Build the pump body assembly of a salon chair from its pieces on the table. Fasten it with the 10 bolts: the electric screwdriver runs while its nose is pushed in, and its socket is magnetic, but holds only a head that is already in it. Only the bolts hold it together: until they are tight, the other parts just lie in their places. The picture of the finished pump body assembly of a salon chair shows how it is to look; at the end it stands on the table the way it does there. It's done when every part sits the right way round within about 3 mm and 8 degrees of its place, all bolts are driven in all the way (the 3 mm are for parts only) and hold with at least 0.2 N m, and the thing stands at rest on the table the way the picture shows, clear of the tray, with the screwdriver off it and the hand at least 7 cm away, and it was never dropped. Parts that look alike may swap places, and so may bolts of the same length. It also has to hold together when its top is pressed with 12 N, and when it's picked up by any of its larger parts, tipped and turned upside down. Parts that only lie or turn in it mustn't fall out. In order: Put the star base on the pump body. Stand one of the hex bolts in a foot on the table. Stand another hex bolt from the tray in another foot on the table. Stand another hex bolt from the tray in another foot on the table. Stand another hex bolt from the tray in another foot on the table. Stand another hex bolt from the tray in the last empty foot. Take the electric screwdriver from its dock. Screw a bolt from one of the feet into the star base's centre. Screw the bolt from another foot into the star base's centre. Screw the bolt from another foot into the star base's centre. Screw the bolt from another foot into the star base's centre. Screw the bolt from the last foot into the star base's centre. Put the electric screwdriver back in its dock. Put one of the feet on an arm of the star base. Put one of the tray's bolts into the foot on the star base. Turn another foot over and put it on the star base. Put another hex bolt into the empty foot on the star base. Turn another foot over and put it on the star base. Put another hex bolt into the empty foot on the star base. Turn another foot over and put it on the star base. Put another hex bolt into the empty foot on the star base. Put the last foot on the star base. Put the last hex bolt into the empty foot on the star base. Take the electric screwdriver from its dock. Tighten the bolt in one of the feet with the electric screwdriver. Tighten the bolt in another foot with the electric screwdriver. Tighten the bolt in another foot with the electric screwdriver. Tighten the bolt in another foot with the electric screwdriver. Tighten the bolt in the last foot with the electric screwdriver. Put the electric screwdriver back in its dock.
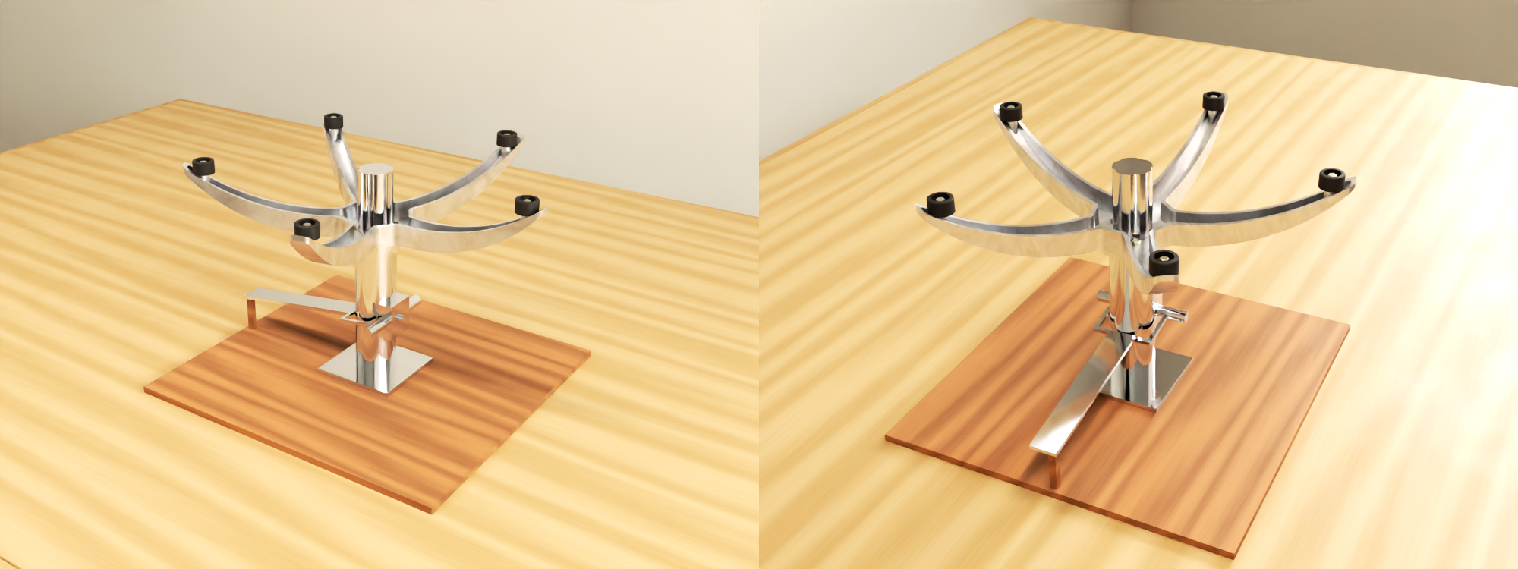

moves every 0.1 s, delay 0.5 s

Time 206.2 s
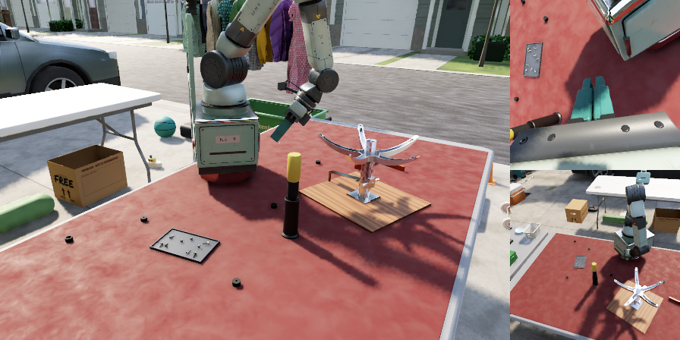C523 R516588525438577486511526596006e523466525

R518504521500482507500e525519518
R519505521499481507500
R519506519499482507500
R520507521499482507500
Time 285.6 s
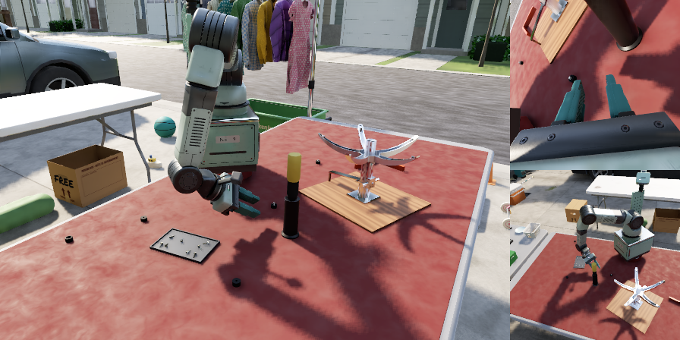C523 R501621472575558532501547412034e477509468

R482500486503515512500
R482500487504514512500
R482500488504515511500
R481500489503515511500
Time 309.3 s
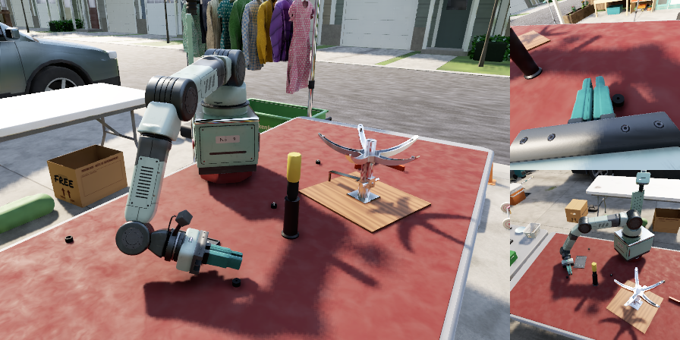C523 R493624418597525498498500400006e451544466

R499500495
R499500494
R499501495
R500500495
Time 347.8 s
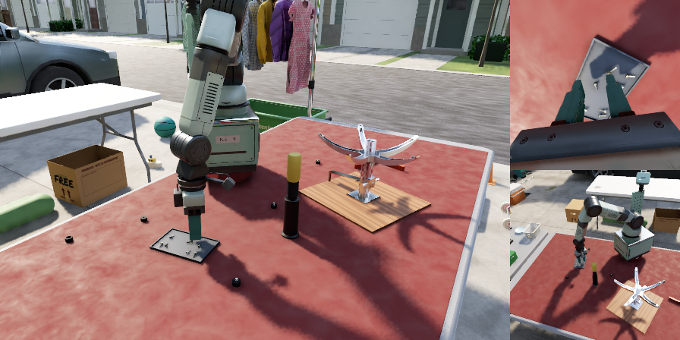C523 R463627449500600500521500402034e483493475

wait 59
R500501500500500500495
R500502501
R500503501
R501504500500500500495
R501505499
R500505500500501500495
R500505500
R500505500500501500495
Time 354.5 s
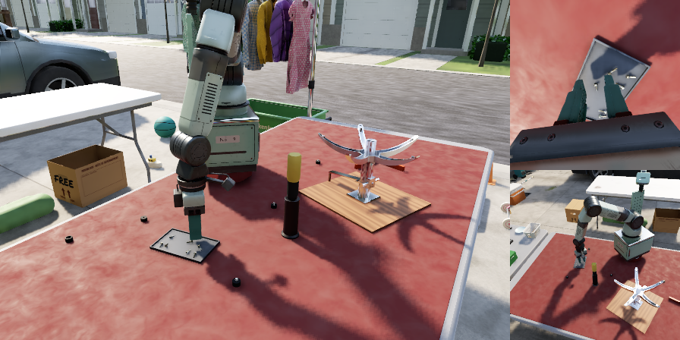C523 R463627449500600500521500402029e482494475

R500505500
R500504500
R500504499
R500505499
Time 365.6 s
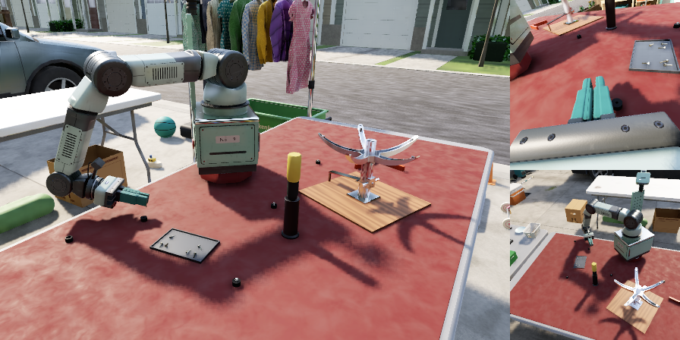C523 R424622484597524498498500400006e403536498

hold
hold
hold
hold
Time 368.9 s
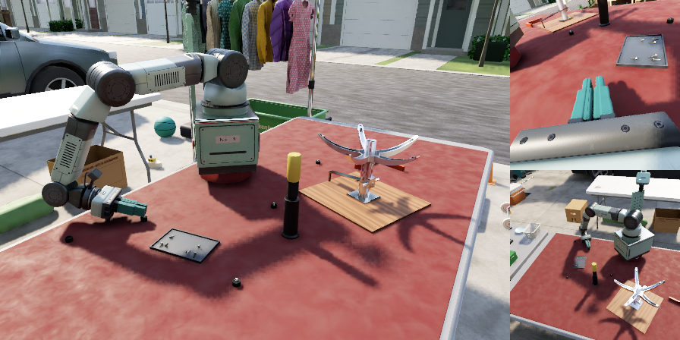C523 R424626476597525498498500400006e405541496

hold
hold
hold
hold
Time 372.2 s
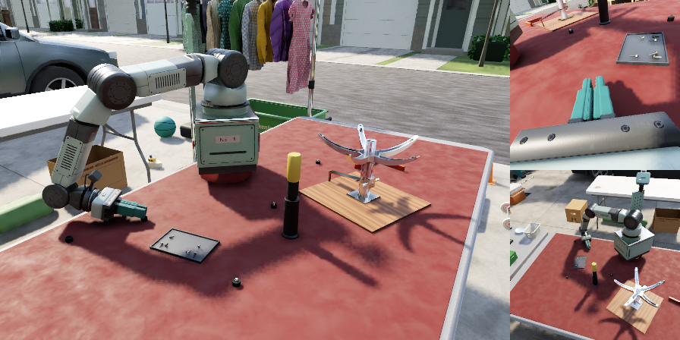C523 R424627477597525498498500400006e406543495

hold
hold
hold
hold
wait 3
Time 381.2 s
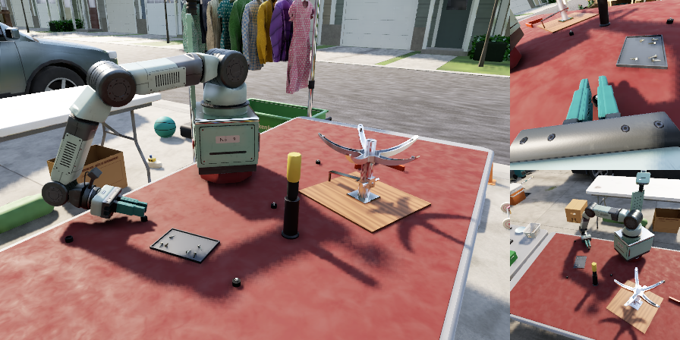C523 R424625477597525498498500400014e406541495

R509492492489486506500
R509494492489486506500
R509494492489486506500
R509495492489485506500
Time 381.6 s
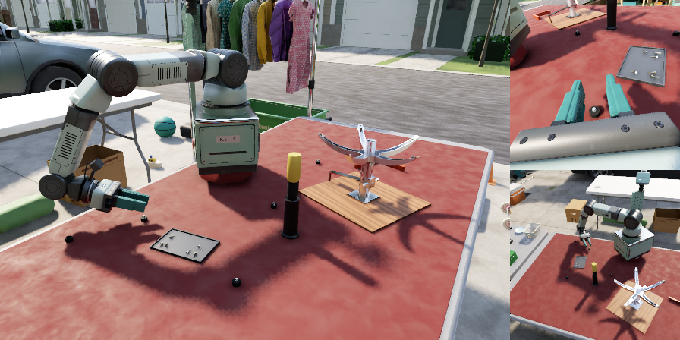C523 R426619475595529507510492401034e409534492

R509496491489485506500
R509496490489486506500
R510496491489486506500
R509496492489486506500
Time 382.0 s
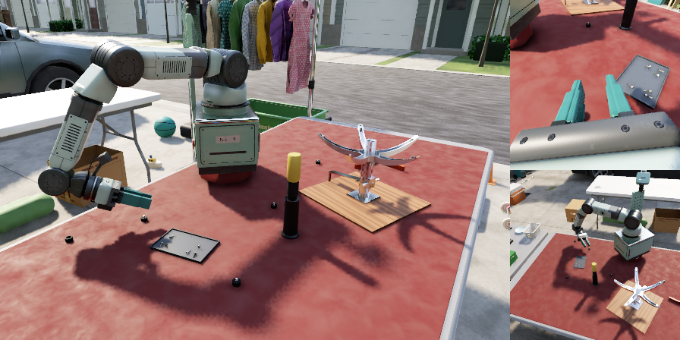C523 R430616471590539521531478408034e415527487

R509497492489486506500
R510497491489485506500
R510498491489485506500
R510499491489486506500
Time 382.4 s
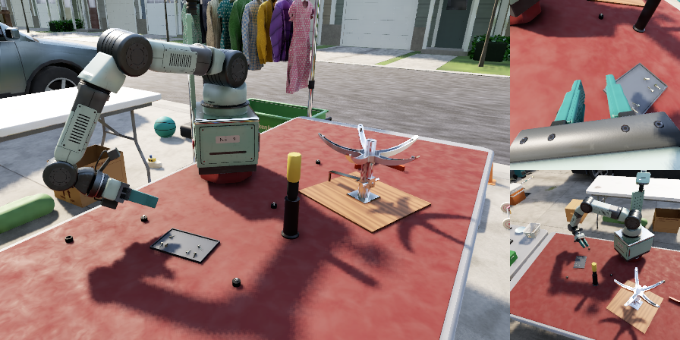C523 R434614468581550531551467421034e422520483

R510500492489486506500
R510500491489486506500
R510500491489486506500
R510501491489486506500
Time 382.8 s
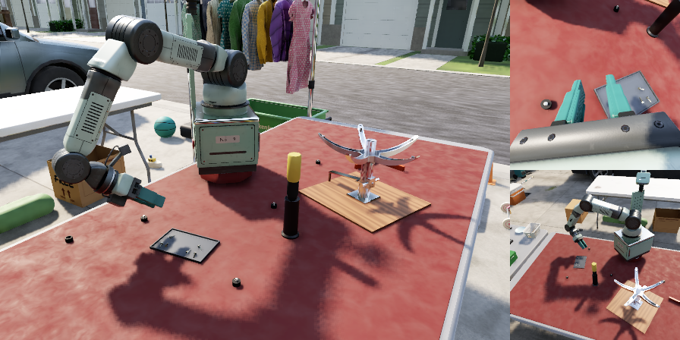C523 R438613464569562538569461439034e429513480

R511501491489485506500
R511501492489485506500
R511502492489486506500
R512502491489486506500
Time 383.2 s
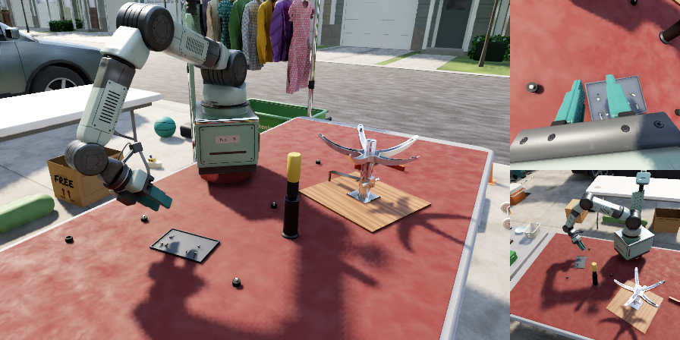C523 R442613461555573540582459461034e437506478

R512503491489486506500
R512503491489485506500
R512504491489486506500
R512504491489486506500
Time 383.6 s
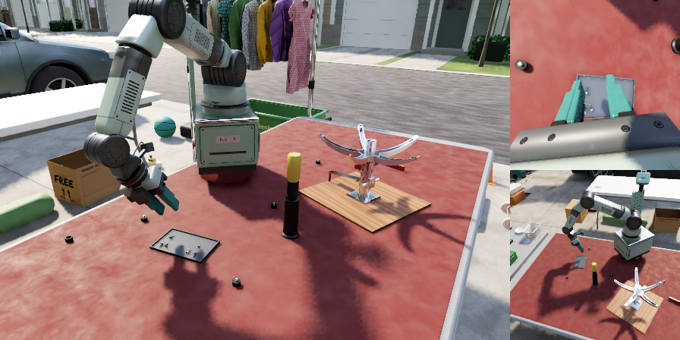C523 R447613457541584537591462486034e444499478

R513504492489486506500
R513503492489485506500
R513504492489486506500
R512505491488486506500
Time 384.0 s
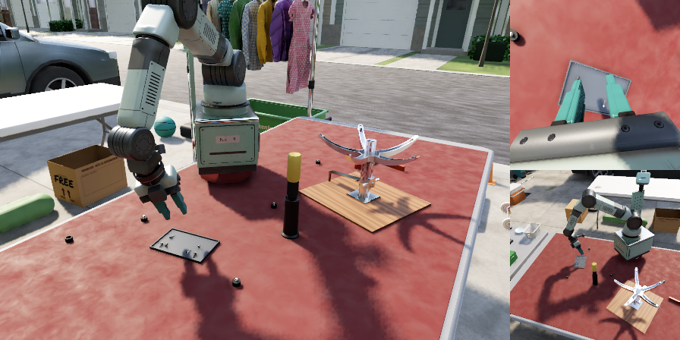C523 R452615453526592530594469511034e452494478

R513506492489486506500
R513508493490487506500
R511511494491489505500
R508514495493491504500
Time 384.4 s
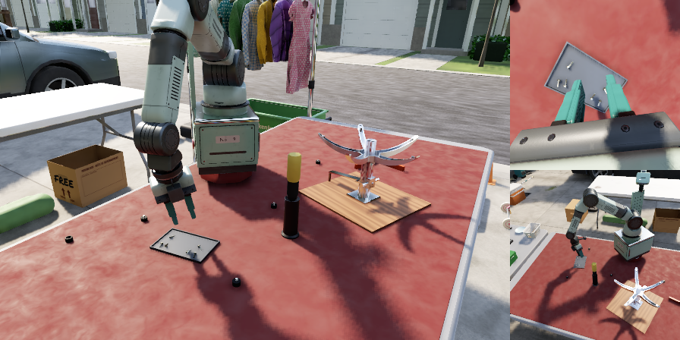C523 R457616450513597519592481535034e459490479

R505516497496494502500
R502515498498497501500
R501512499
R501508499
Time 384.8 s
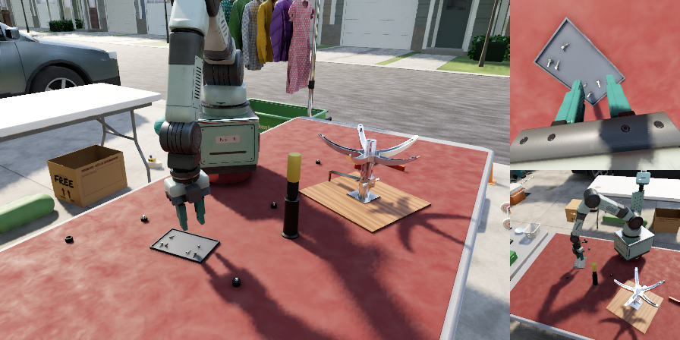C523 R463619447503600505584495554034e466487479

hold
hold
hold
hold
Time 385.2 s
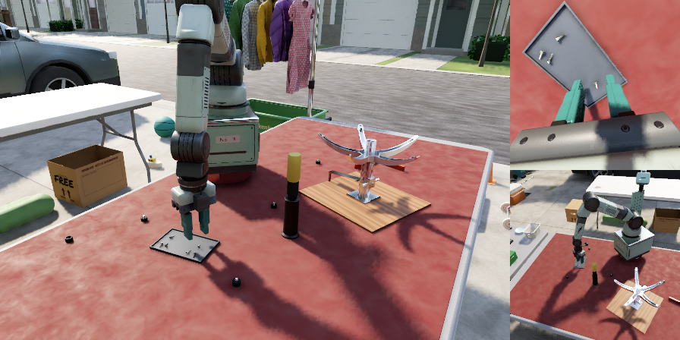C523 R464625446500600500580500560034e469491477

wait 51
R500500500500500500478
R500501500500501500500
R499503500
R499504500500501500500
R500504500500501500500
R500505501500502500500
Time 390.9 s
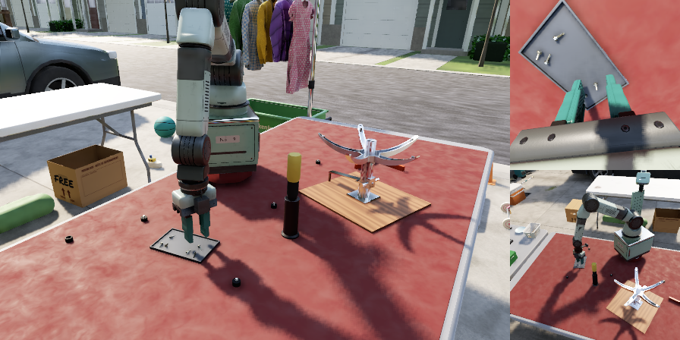C523 R465627445500600500580500560034e469492476

R500506501
R500506501500501500500
R501505500500501500500
R500504500
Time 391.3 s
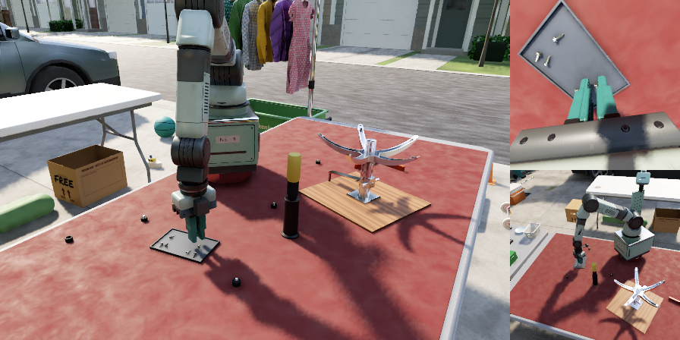C523 R464628445500600500581500559012e469493475

R500504501
R500505501
R500505501
R500504500
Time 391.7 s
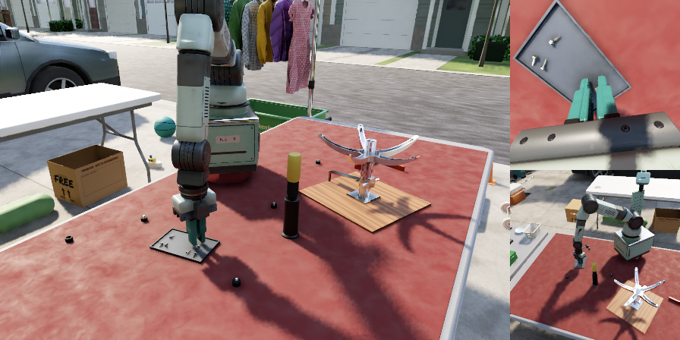C523 R464630446500600500582500557012e469495474

R500503499
R500502499
R500500500
hold
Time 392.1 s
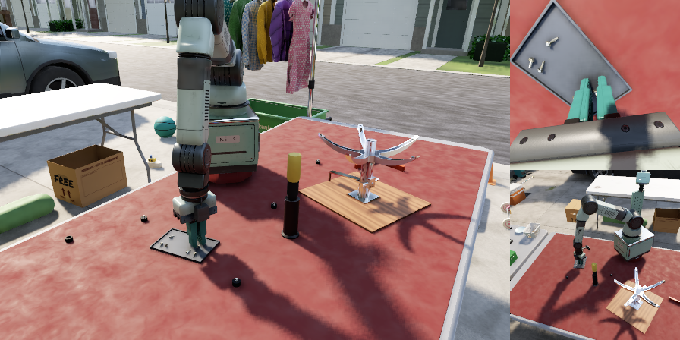C523 R465632446500600500582500557012e469496474

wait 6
R500500499500500500488
hold
R500500500
hold
hold
hold
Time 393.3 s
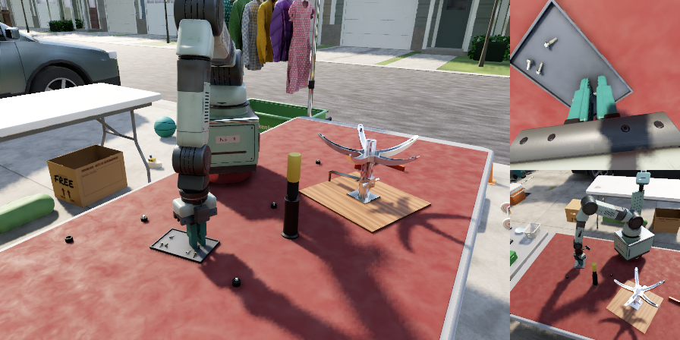C523 R465633446500600500582500557012e469497473

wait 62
R500498500
R500494500
R497490500501500501500
R493486499502499503500
R487484497504498505500
R481483494507496508500
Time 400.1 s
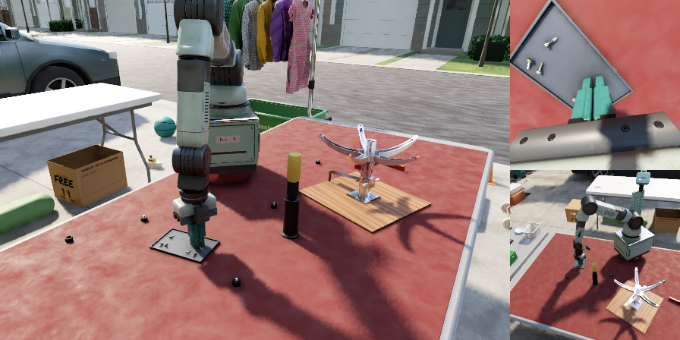C523 R465633446500600500582500557006e469497473

R473485494509495510500
R467484493511495512500
R463485493512495514500
R461486493512494515500
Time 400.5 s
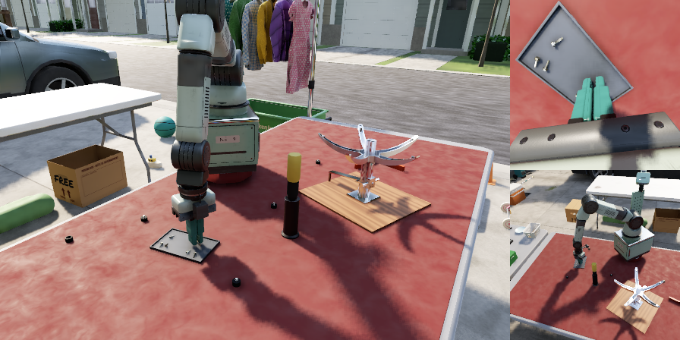C523 R463629446498600501582501557006e470495474

R461488494512493514500
R459489495512494514500
R458491497512494514500
R458492498512494514500
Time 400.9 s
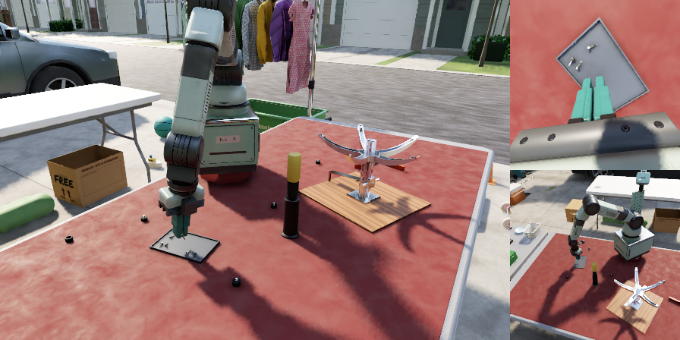C523 R453622443485598512578504563006e477494474

R457493499512493514500
R457494499512494514500
R457496500512494514500
R457498502512494515500
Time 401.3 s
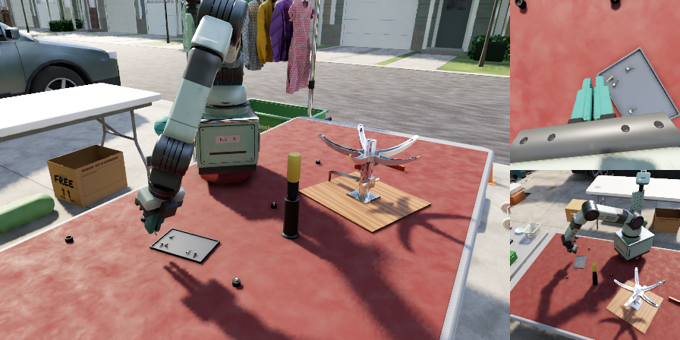C523 R436617440464589526571508570006e482502471

R456499504512493515500
R458500505512493514500
R456502506512493514500
R456504506512494514500
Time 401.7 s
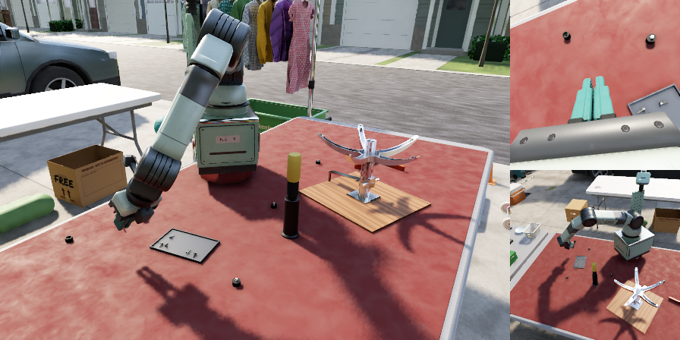C523 R419614439445575536562509578006e482512467

R458505507511494513500
R462508508510494512500
R469511507508495510500
R478514505506496508500
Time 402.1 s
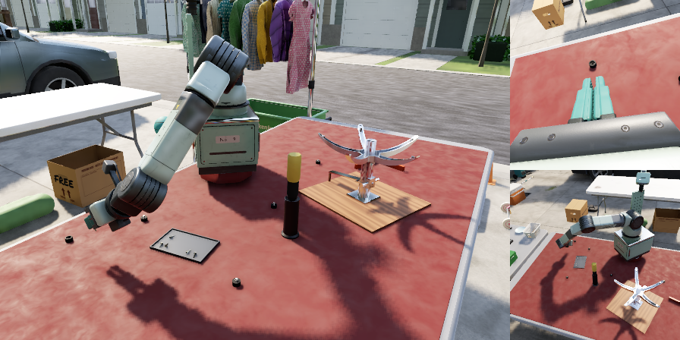C523 R401613440428555542554507584006e480526464

R486515503504498505500
R493515501502499502500
R498513501
R500510501
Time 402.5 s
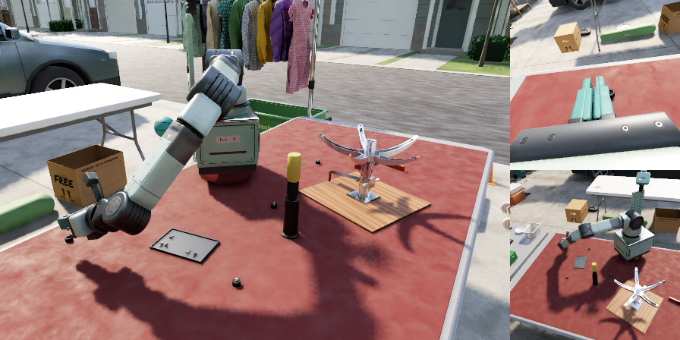C523 R383615443416533542545502589006e476543463

R501505500
R500502500
hold
hold
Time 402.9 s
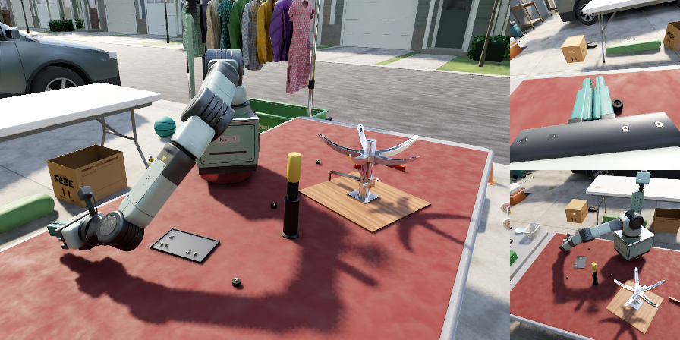C523 R376621444412524541542500591006e472554464

hold
hold
hold
hold
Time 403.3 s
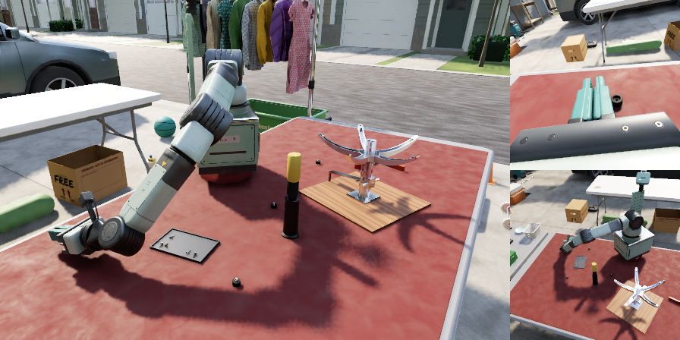C523 R377624445412524541542500591006e471556465

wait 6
R501500502
R502500503
R502500504
R502500504
R502500505
R502500505
R502500505
R503500506
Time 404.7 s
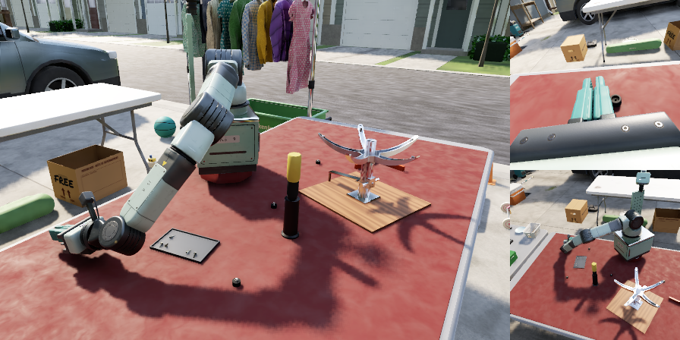C523 R377624445412524541542500591006e472556465

R503500505
R503500505
R502500505
R502500505
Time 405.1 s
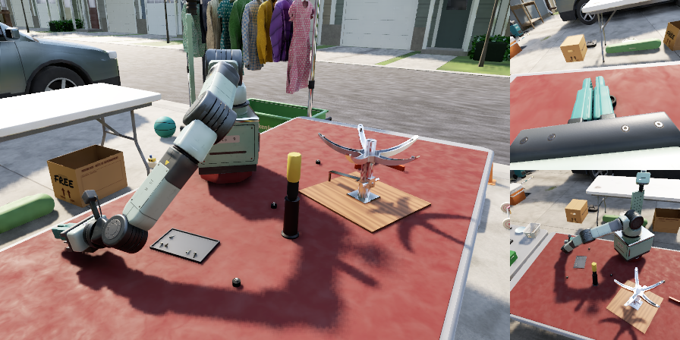C523 R378624447412524541542500591006e474555464

R502500504
R502501503
R502502502
R501503501
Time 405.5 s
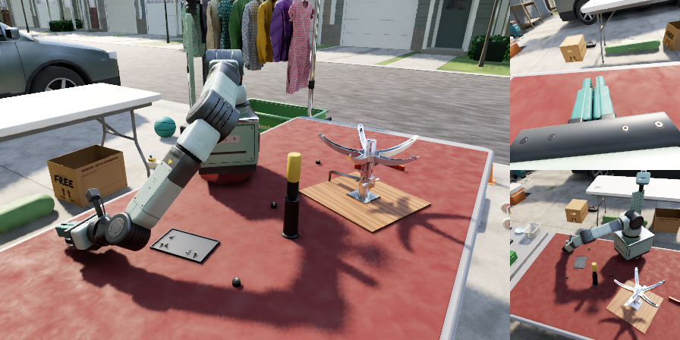C523 R379624449412524541542500591006e476554464

R501503500
R500503500
R500503500
R500503501
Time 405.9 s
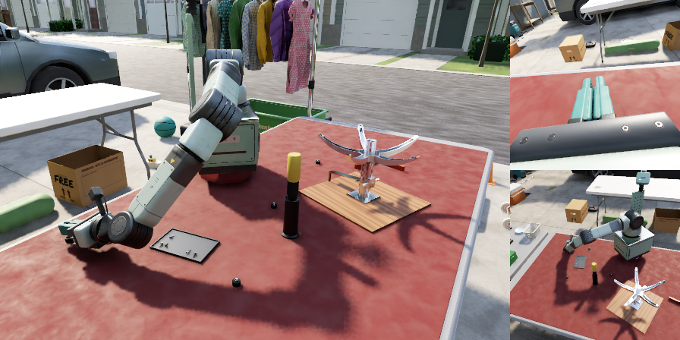C523 R380624451412524541542500591006e477554464

R500503501
R500503500
R500503500
R500503500
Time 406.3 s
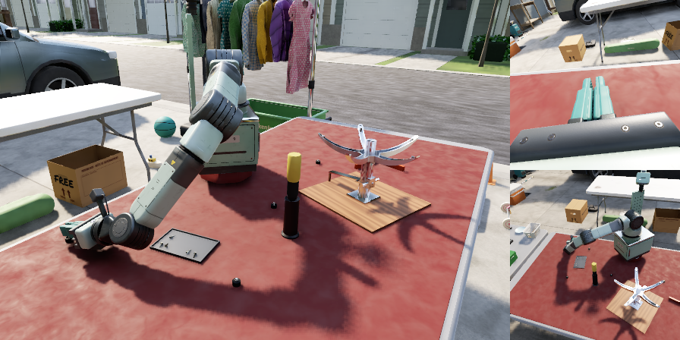C523 R380625451412524541542500591006e477554464

R500500500
hold
hold
hold
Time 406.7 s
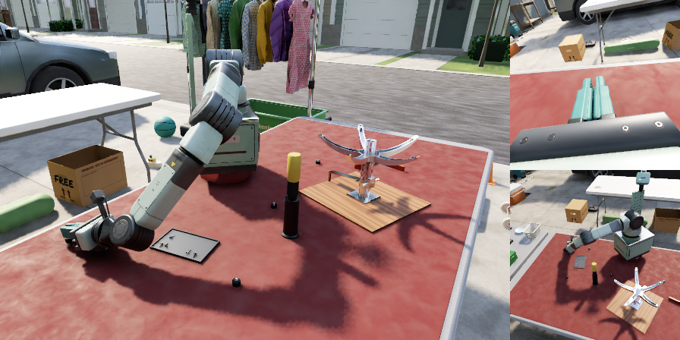C523 R380626452412524541542500591006e477555465

hold
hold
hold
hold
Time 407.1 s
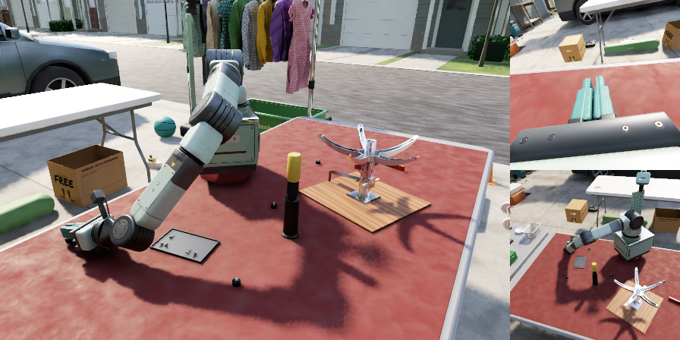C523 R380626452412524541542500591006e477555464

hold
hold
hold
hold
hold
R499499499
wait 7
